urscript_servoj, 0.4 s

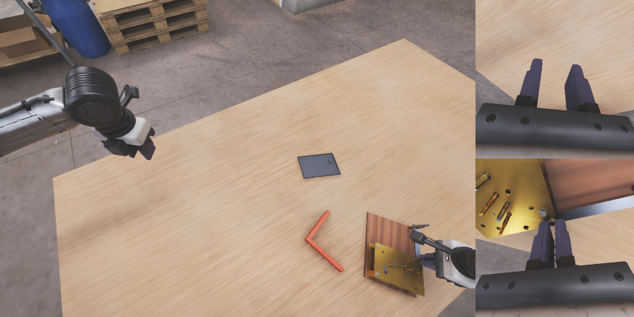R joints 66 105 -103 120 73 -57 133, 229 -554 59, -1 -4 -100, 92 -39 0, 6. L joints 92 55 -85 119 94 -96 -124, 451 250 274, 0 1 -100, -12 -99 -1, 32. Torso joints 304. Base. Head 2 62. Camera 224 2 674, 47 2 -88, 3 -100 0
servoj([1.1465, 1.8371, -1.8062, 2.1013, 1.2733, -0.9895, 2.3213]) # right
rq_move(238) # right
servoj([1.6118, 0.9682, -1.4840, 2.0687, 1.6444, -1.6685, -2.1584]) # left
rq_move(168) # left
set_torso([0.304])
set_base([0.000, 0.000, 0.0000])
set_head([0.0347, 1.0833])

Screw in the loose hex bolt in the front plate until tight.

servoj([1.1457, 1.8399, -1.8118, 2.1061, 1.2829, -0.9950, 2.6937]) # right
rq_move(222) # right
set_base([0.000, 0.000, 0.0001])
set_head([0.0323, 1.0820])
